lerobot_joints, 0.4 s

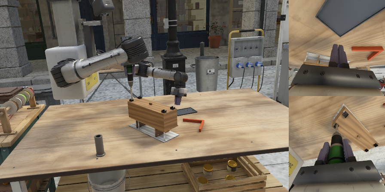R joints 106 11 -85 121 109 -89 15, 308 43 336, 0 0 -100, 99 11 0, 33. L joints 64 36 -71 77 87 -86 98, 581 205 83, -15 -27 -95, 87 -50 1, 2. Torso joints 300. Base. Camera 564 -1317 629, -13 94 -30, 99 11 -6
{"right_j1.pos": 106.3, "right_j2.pos": 10.5, "right_j3.pos": -84.6, "right_j4.pos": 121.1, "right_j5.pos": 108.7, "right_j6.pos": -88.7, "right_j7.pos": 14.9, "right_grip.pos": 35, "left_j1.pos": 64.3, "left_j2.pos": 36.1, "left_j3.pos": -71.3, "left_j4.pos": 77.5, "left_j5.pos": 87.0, "left_j6.pos": -85.5, "left_j7.pos": 97.6, "left_grip.pos": 2, "t1.pos": 300.2, "forward.pos": 0.0, "left.pos": 0.0, "turn_left.pos": 0.0}

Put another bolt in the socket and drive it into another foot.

{"right_j1.pos": 106.0, "right_j2.pos": 10.6, "right_j3.pos": -84.9, "right_j4.pos": 121.6, "right_j5.pos": 108.0, "right_j6.pos": -88.4, "right_j7.pos": 15.3, "right_grip.pos": 1, "left_j1.pos": 50.7, "left_j2.pos": 34.3, "left_j3.pos": -58.0, "left_j4.pos": 79.2, "left_j5.pos": 109.2, "left_j6.pos": -76.6, "left_j7.pos": 101.2, "left_grip.pos": 0, "t1.pos": 300.1, "forward.pos": 0.1, "left.pos": -0.2, "turn_left.pos": 0.0}
